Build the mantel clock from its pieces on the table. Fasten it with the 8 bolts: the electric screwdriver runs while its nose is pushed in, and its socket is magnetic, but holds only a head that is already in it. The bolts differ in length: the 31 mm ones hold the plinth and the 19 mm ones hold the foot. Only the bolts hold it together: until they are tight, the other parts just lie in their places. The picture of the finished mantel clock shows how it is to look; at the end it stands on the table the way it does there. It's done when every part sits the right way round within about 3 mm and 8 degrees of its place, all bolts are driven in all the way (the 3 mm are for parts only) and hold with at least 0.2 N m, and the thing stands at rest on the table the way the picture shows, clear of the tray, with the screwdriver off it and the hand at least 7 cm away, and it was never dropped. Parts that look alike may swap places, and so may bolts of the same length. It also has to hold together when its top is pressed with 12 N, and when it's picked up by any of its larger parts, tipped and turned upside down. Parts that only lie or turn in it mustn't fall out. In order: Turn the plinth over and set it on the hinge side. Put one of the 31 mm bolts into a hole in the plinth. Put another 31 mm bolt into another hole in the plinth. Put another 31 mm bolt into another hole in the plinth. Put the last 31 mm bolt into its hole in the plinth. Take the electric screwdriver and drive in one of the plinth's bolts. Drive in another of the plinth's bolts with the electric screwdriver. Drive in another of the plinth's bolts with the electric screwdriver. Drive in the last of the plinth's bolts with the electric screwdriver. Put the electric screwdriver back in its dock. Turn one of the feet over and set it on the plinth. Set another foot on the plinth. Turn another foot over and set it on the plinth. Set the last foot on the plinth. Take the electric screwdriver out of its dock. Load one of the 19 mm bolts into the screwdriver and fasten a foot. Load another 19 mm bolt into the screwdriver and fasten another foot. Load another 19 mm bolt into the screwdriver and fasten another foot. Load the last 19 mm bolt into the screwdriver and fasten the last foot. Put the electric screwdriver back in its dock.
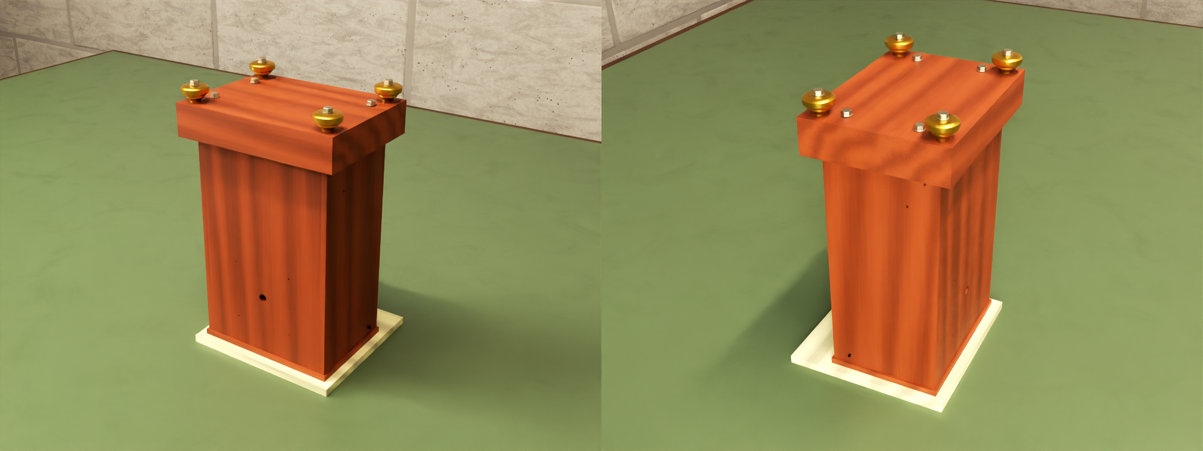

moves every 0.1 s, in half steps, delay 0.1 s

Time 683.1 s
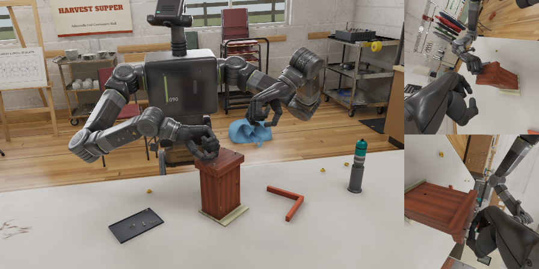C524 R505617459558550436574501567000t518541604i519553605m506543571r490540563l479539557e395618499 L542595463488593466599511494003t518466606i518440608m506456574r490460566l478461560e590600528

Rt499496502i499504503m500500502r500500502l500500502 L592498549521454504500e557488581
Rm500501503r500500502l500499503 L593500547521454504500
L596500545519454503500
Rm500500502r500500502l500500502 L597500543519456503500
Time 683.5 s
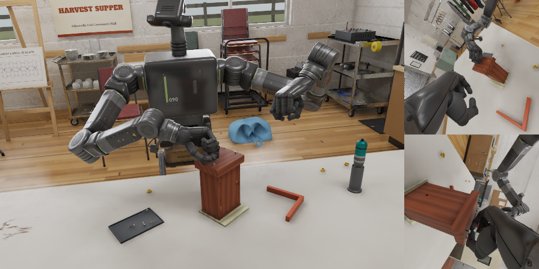C524 R505618459558550436574501567000t517538605i519556607m506544572r490540564l479539558e395619500 L563595474495597477594512530003t518466606i518440608m506456574r490460566l478461560e602598545

Rt500499501r500500502 L598500541519458503500
Rr500500502 L600500538517460502500
Rm500500501 L600500533516464504500
L600502529514468503500
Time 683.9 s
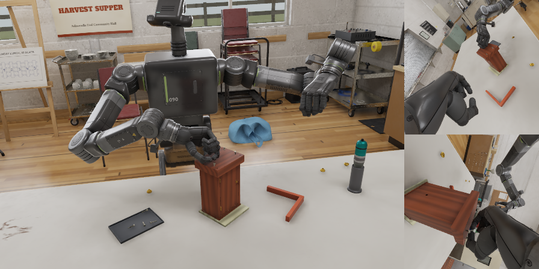C524 R505617459558550436574501567000t517537607i519556608m506543574r490540566l479539559e394619500 L588596483497599490578508562003t518466606i518440608m506456574r490460566l478461560e610592564

L604506524511474501500
L604508522507482499500
L602514516505490498500
L600520511
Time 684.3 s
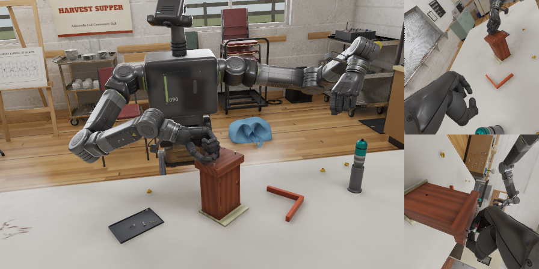C524 R505617459558550436574501567000t517537607i519557608m506543574r490540566l479539559e394619500 L609597488497600496568505573003t518466606i518440608m506456574r490460566l478461560e612589569

L586534503
L571542498
L543544495
L517542497
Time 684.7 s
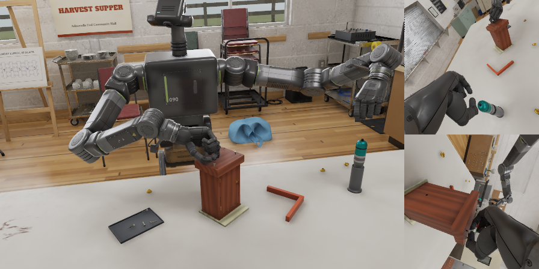C524 R505618459558550436574501567000t517537607i519557608m506543574r490540566l479539559e394619500 L626606488497600496568505573003t518466606i518440608m506456574r490460566l478461560e611590565

L503528499
L499514502
hold
L497498501
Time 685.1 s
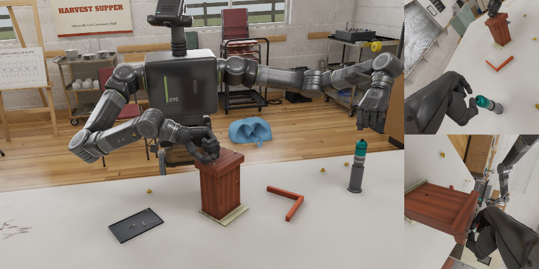C524 R505617459558550436574501567000t517537607i519557608m506543574r490540566l479539559e394619500 L628612488498600497568504573003t518466606i518440608m506456574r490460566l478461560e611591565

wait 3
Lt500501501i500499501
Lt500506507i499491510m499500508
Lt500520516i500475517m498489531
Lt499534517i503462514m498461547
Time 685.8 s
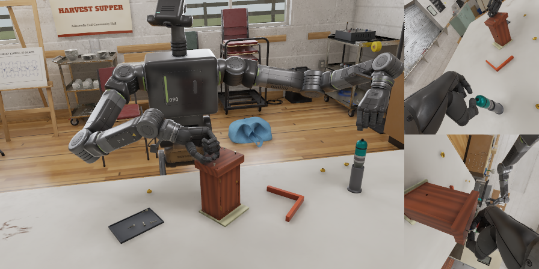C524 R505618459558550436574501567000t517537607i519557608m506543574r490540566l479539559e394619500 L628611488498600496568504573005t518467608i518438611m506456576r490460566l478461560e611591565

Lt501536510i504468506m500447541
Lt499523502i506479499m502451519
Lt498512498m502471503
Lt497507498m501487499
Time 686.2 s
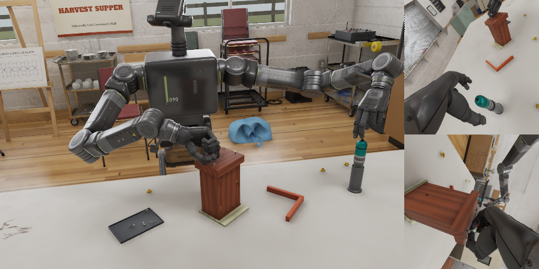C524 R505617459558550436574501567000t517537607i519557608m506543574r490540566l479539559e394619500 L628611488498600496568504573088t518506625i521398625m505407626r490460566l478461560e611591565

hold
Lm500498500
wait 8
Lt500497501i500501501m500501500
L499500502t500488502i500510501m500506500
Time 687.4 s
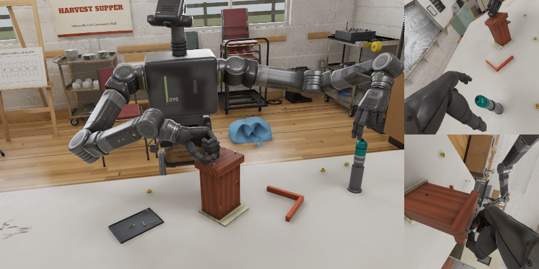C524 R505617459558550436574501567000t517537607i519557608m506543574r490540566l479539559e394619500 L628611488498600496568504573096t515512623i524394624m506394625r490460566l478461560e611591565

L499506502t500483501i500516501m500512500
L497516501t500486501m500512500
L497526501t500489500i500510500m500512500
L499534502i500511500m500512500e502504514
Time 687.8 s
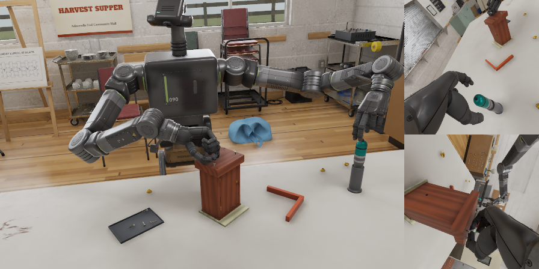C524 R505618459558550436574501567000t517537607i519557608m506543574r490540566l479539559e394619500 L628615487498600496568504573071t515495625i524411625m506407625r490460566l478461560e611593566

L499540502t500494500i500505500m500512500
L497542501t500496500i500504500m500505500
L497542501t500496500i500502500m500504500
L497540501497500501500t500501500i500501500m500501500
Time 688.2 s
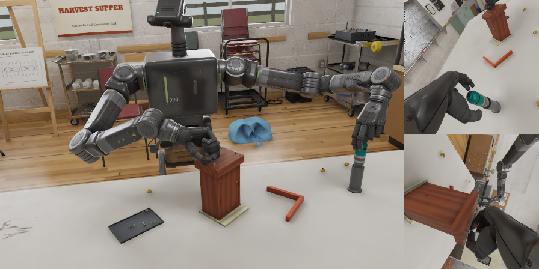C524 R505617459558550436574501567000t517537607i519557608m506543574r490540566l479539559e394619500 L628624487498600496568504573057t515489625i524417625m506417625r490460566l478461560e611594568

L498542499t501494500i500504500m500505500r500500499l501500499
L498538499500498500500t501486498i500507499m500508498r500500497l501500497
L499530502t501482497i499510499m500509498
L499520502t500503500i500498500m500497500r500500501l500500501
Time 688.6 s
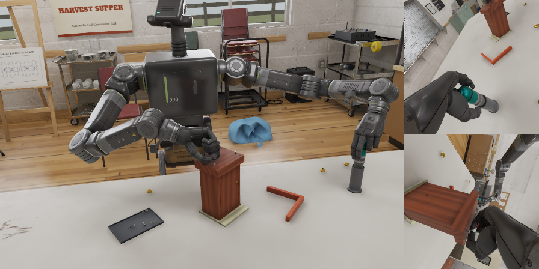C524 R505617459558550436574501567000t517537607i519557608m506543574r490540566l479539559e394619500 L628633487497600496568505574041t516480624i524424625m506424624r490460564l479461558e610597569

L499510502t499510501l500500502
L499504502
Lr500500501
hold
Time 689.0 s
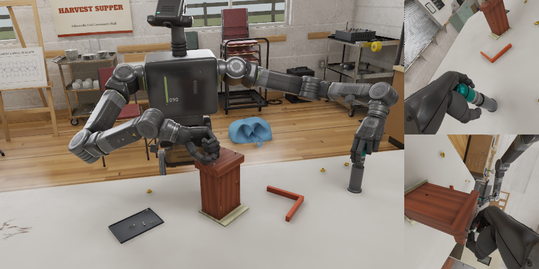C524 R505617459558550436574501567000t517537607i519557608m506543574r490540566l479539559e394619500 L628635487498600496568505574052t515486624i524420625m506419625r490460566l479461559e610598570

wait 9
L495498502
hold
hold
hold
hold
hold
hold
Lt500495500i500504500m500503500
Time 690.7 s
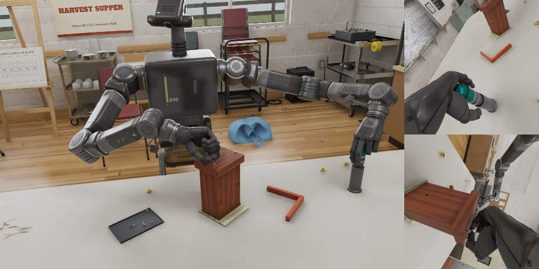C524 R505617459558550436574501567000t517537607i519557608m506543574r490540566l479539559e394619500 L628636487498600496568505574052t515486624i524420625m506419625r490460566l479461559e610598570

Li500505500m500504500
Lm500504500
Lt500496500i500501500m500501500
Lt501490499i500504500m500504500r500500498l500500498
Lt501486498i499506499m500506499r500500497
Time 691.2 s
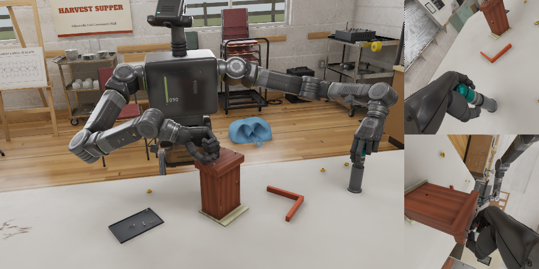C524 R505617459558550436574501567000t517537607i519557608m506543574r490540566l479539559e394619500 L628636487498600496568505574043t515482624i524425625m506423625r490460566l479461559e610598570

Lt501484497i499509499m500508499r500500497l501500497
Lt499505501i500500501m500501501r500500499l501500500
Lt500501500i501500500r500500503l500500502
Lt500493498i500504499m500504499r500499501l500500501
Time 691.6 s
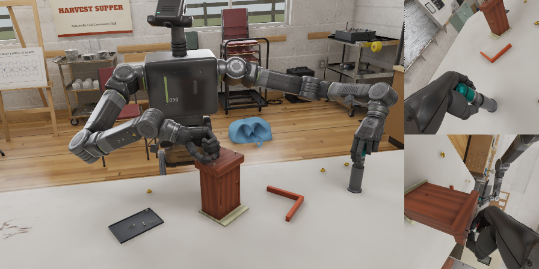C524 R505617459558550436574501567000t517537607i519557608m506543574r490540566l479539559e394619500 L628636487498600496568505574029t516473623i523429625m506428625r490460563l479461557e610598570

Lt502481495i499510498m500509497r500499498l500500498
Lt502473491i498514497m500514495r500500497
Lr500500497
Lt502474491i499514496m500514495r500500497l500500498
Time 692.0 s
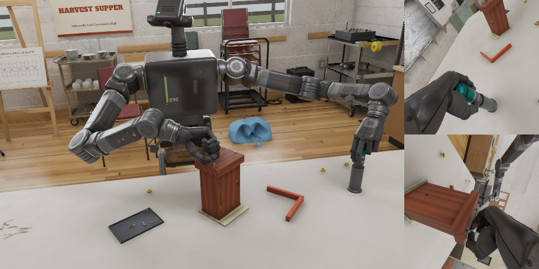C524 R505617459558550436574501567000t517537607i519557608m506543574r490540566l479539559e394619500 L628636487498600496568505574027t515472623i523431625m506429625r490460562l479461556e610598570

Ll500499498
L497496501r500500497l500499498
Lm499513496r500499497l500499498
Lt503473490l500499498
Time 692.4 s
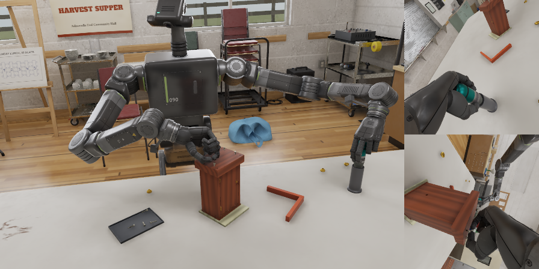C524 R505618459558550436574501567000t517537607i519557608m506543574r490540566l479539559e394619500 L628636487498600496567505574026t515472624i524431625m507430625r490459559l479460554e610598570

Ll500499498
Lr499499498
hold
Lr499499499
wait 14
Lm500512496
hold
hold
hold
Li497513496
hold
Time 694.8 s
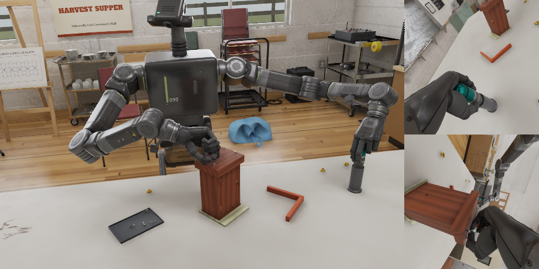C524 R505617459558550436574501567000t517537607i519557608m506543574r490540566l479539559e394619500 L628636487498600496567505574026t515472624i524431625m506430625r490458556l478458551e610598570

L496492503
L497486501
L497470501
L498452504
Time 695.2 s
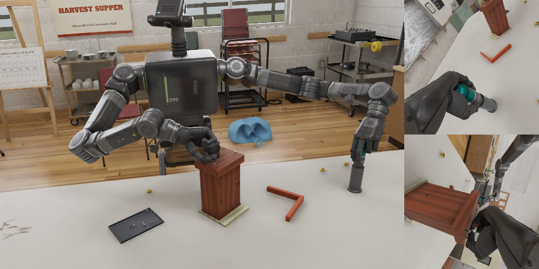C524 R505618459558550436574501567000t517537607i519557608m506543574r490540566l479539559e394619500 L628634487498600496568505574026t515472624i523431625m506430625r490458556l478458551e610597570

L498428504
L496406503
L493396501
L490398502
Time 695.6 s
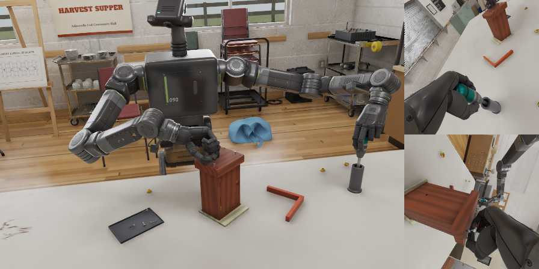C524 R505617459558550436574501567000t517537607i519557608m506543574r490540566l479539559e394619500 L628621487498600496567505574026t515472624i523431625m506430625r490458556l478458551e611594568

L473406500500502500500
L447416498
L423430497500504500500e501488498
L412440496
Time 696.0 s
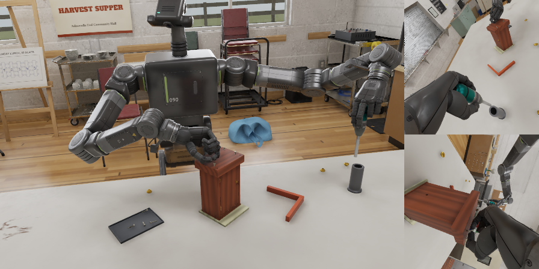C524 R505618459558550436574501567000t517537607i519557608m506543574r490540566l479539559e394619500 L622602487498600496568505573026t515472624i523431625m506430625r490458556l478458551e611589564

L408446496499504502500
L405452496499504502500
L401454496499506502500
L397456495
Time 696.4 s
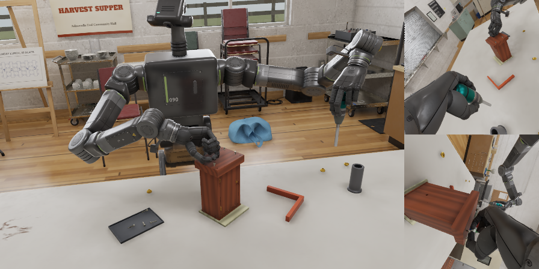C524 R505618459558550436574501567000t517537607i519557608m506543574r490540566l479539559e394619500 L600590485497600496570505571026t515472624i523431625m506430625r490458556l478458551e610589561

L397460495500504500500
L397464495500506500500
L397468495499506502500
L397470495501506503500
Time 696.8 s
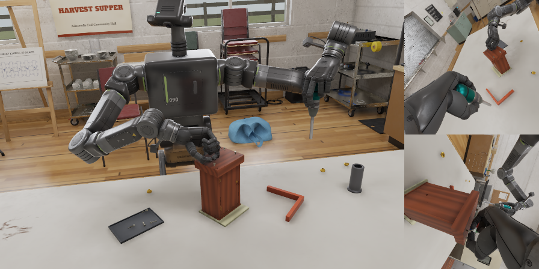C524 R505618459558550436574501567000t517537607i519557608m506543574r490540566l479539559e394619500 L581583484498600496573505568026t515472624i523431625m506430625r490458556l478458551e608589555

L397470495501506503500
L396472496500506500500
L396474496
L396476496499504502500e469486446
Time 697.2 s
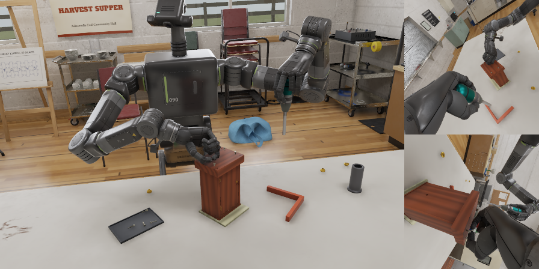C524 R505618459558550436574501567000t517537607i519557608m506543574r490540566l479539559e394619500 L559578482497600496576505565026t515472624i523431625m506430625r490458556l478458551e603588542

L394480497499506502500
L394484495
L393492495500504500500t502473490
L395496494499504502500
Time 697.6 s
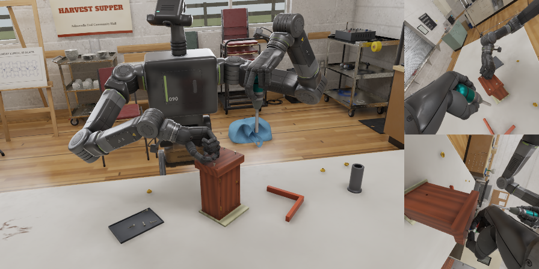C524 R505618459558550436574501567000t517537607i519557608m506543574r490540566l479539559e394619500 L537574481496600496578505563026t515472624i523431625m506430625r490458556l478458551e596585530

L405508496499504502500i499513497
L420524497
L446532500
L474534502
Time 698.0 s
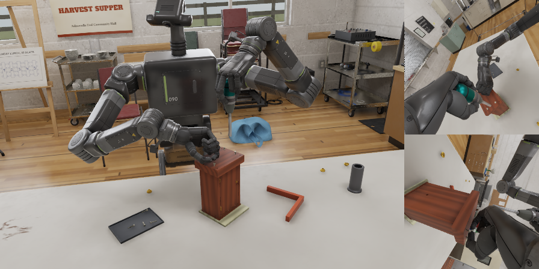C524 R504618459558550436574501567000t517537607i519557608m506543574r490540566l479539559e395619500 L515578480496600497579505561026t515471624i524431625m506430625r490458556l478458551e585586519

L492528503i498514496
L499516502500502500500
L499506502
hold
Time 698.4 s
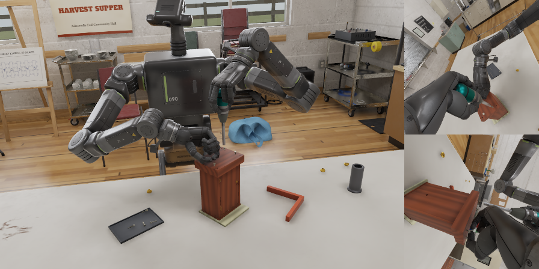C524 R505617459558550436574501567000t517537607i519557608m506543574r490540566l479539559e395619500 L513583480496600497579505561026t515471624i523431625m506430625r490458556l478458551e586589520

hold
hold
Lt503473490
hold
hold
R499498502
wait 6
Lt504473490
hold
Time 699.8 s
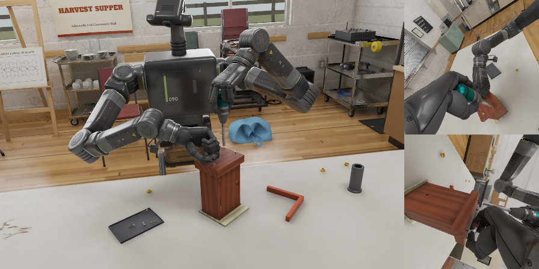C524 R504618459558550436574501567000t517537607i519557608m506543574r490540566l479539559e395619500 L513584479496600497580505560026t515471624i523431625m506430625r490458556l478458551e586590520

hold
hold
hold
hold
hold
Lt503473490
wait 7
Lt502473490
hold
hold
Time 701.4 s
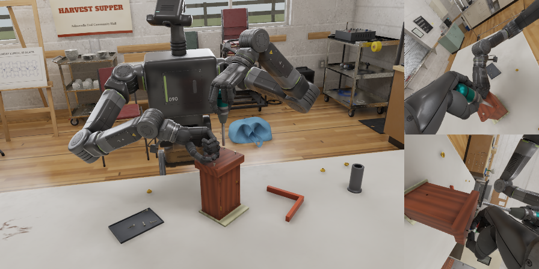C524 R504618459558550436574501567000t517537607i519557608m506543574r490540566l479539559e395619500 L513584479496600497580505560026t515471624i523431625m506430625r490458556l478458551e586590520

hold
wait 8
L500498504
L500500504t503473490
L499504506
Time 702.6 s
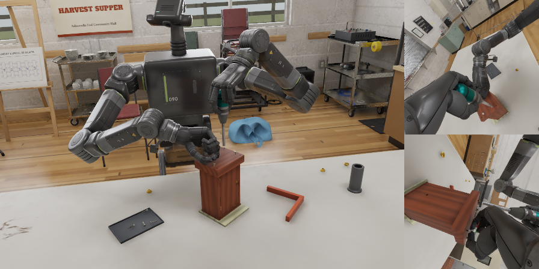C524 R504618459558550436574501567000t517537607i519557608m506543574r490540566l479539559e395619500 L513584480496600497580505560026t515471624i523431625m506429625r490458556l478458551e586590520

L501504507
L502504505
hold
L497500501
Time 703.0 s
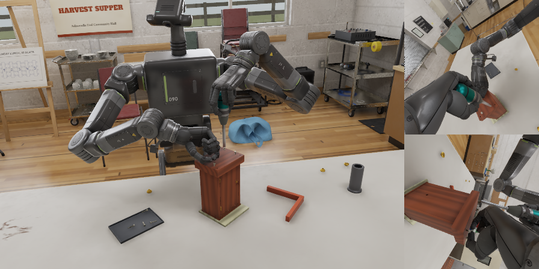C524 R505618459558550436574501567000t517537607i519557608m506543574r490540566l479539559e395619500 L514586480496600497580505560026t515471624i523431625m506430625r490458556l478458551e587591521

L496498503
hold
hold
hold
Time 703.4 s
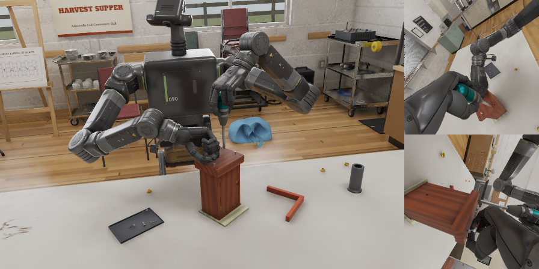C524 R504618459558550436574501567000t517537607i519557608m506543574r490540566l479539559e395619500 L514586480496600497580505560026t515471624i523431625m506429625r490458556l478458551e587591521

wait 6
L499496502
Lm500512496
hold
hold
hold
Lt504473490
hold
hold
hold
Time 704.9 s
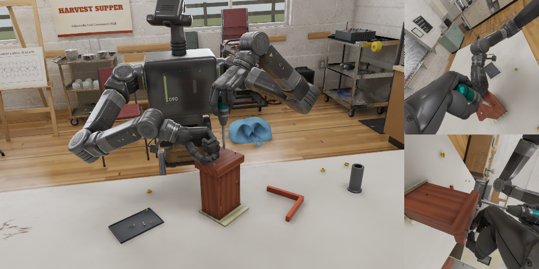C524 R505618459558550436574501567000t517537607i519557608m506543574r490540566l479539559e395619500 L514586480496600497580505560026t515471624i523431625m506430625r490458556l478458551e587591521

hold
hold
Lt503473490
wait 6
Lt502473490
hold
hold
hold
hold
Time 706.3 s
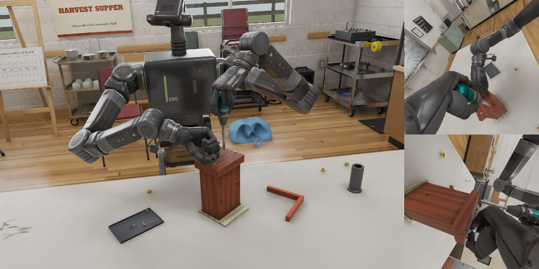C524 R505618459558550436574501567000t517537607i519557608m506543574r490540566l479539559e395619500 L514586480496600497580505560026t515471624i523431625m506429625r490458556l478458551e587591521

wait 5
L499500502
L499504502
L499506502
L499508502
L499508502
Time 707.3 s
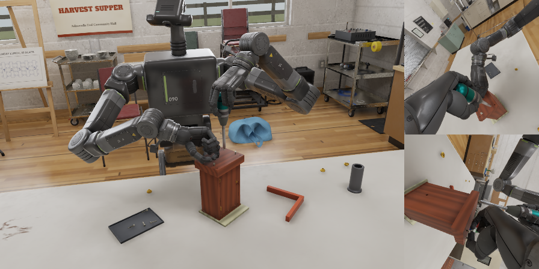C524 R504617459558550436574501567000t517537607i519557608m506543574r490540566l479539559e395619500 L514586480495600496580506560026t515471624i523431625m506429625r490458556l478458551e587591522

L499508502
L499508502
L499506502t504474490
L499506502500502500500
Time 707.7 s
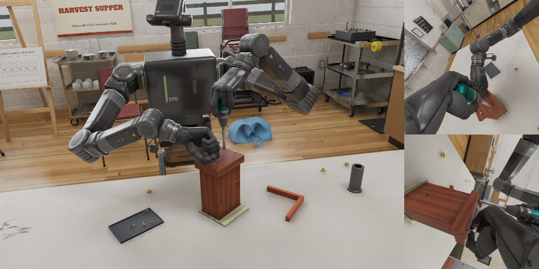C524 R504618459558550436574501567000t517537607i519557608m506543574r490540566l479539559e395619500 L514587480495600496580506560026t515471624i523431625m506429625r490458556l478458551e587592522

R499498502
L499506502
hold
hold
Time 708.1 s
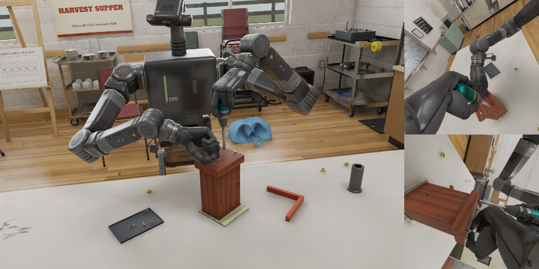C524 R504618459558550436574501567000t517537607i519557608m506543574r490540566l479539559e395619500 L514587480495600496580506560026t515471623i523431625m506429625r490458556l478458551e587592522

hold
hold
Lt502474490
hold
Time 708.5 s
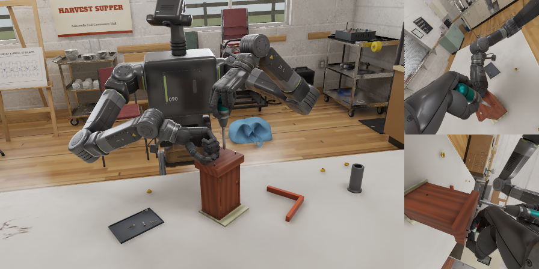C524 R504618459558550436574501567000t517537607i519557608m506543574r490540566l479539559e395619500 L514587480495600496580506560026t516471623i523431625m506429625r490458556l478458551e587592522

hold
hold
hold
hold
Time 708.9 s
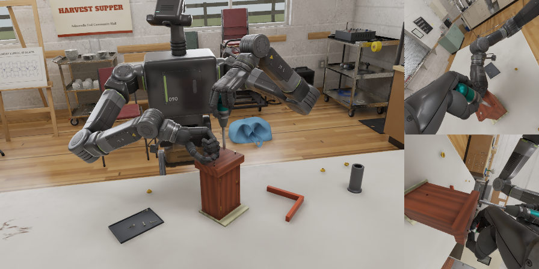C524 R504618459558550436574501567000t517537607i519557608m506543574r490540566l479539559e395619500 L514587480495600496580506560026t515471623i523431625m506429625r490458556l478458551e587592522

hold
L498506504
hold
hold
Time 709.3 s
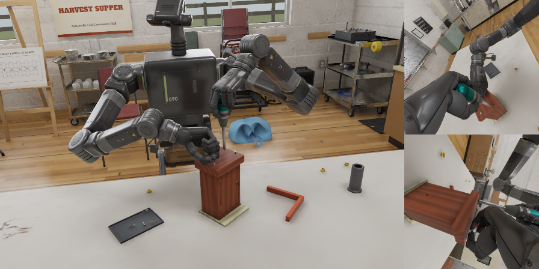C524 R504618459558550436574501567000t517537607i519557608m506543574r490540566l479539559e395619500 L514588480495600496580506560026t515471623i523431625m506429625r490458556l478458551e587592522

hold
L499504502500502500500
Li498515495
L499506502
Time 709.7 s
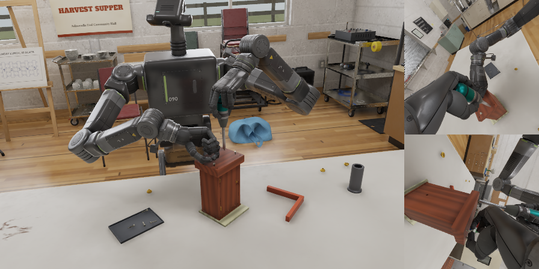C524 R504618459558550436574501567000t517537607i519557608m506543574r490540566l479539559e395619500 L513588480495600496580506559026t515471623i523431625m506429625r490458556l478458551e587593522

hold
hold
L499504502501502498500
hold
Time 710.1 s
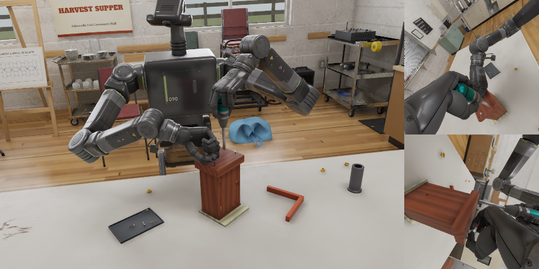C524 R504618459558550436574501567000t517537607i519557608m506543574r490540566l479539559e395619500 L514588480495600496580506559026t515471623i523431625m506429625r490458556l478458551e587593522

hold
hold
hold
L498506504
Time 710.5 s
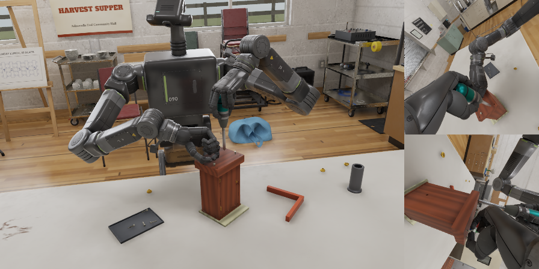C524 R504618459558550436574501567000t517537607i519557608m506543574r490540566l479539559e395619500 L514588480495600496581506559026t515471623i523431625m506429625r490458556l478458551e587593522

hold
L499504502
hold
hold
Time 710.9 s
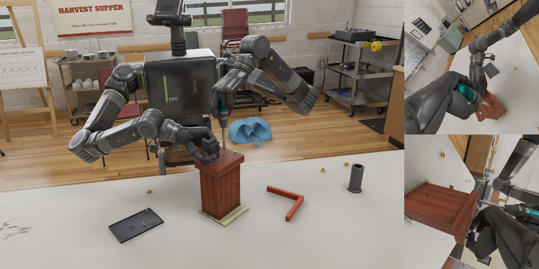C524 R504618459558550436574501567000t517537607i519557608m506543574r490540566l479539559e395619500 L514588480495600496581506559026t515471623i523431625m506429625r490458556l478458551e587593522

L499504502500502500500
hold
hold
hold
